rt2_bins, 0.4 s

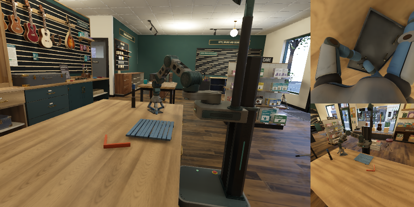R 502 -279 -10, 0 -1 -100, 98 20 0, 14, tips 0 -16 127, 128 0 134, 0 16 127, -127 0 135. Base. Camera 289 1224 398, 14 -97 -21, -99 -15 4

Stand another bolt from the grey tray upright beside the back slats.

0 128 128 128 128 128 128 250 128 132 128 128 128 128 128 124 128 128 128 128 128 128 128
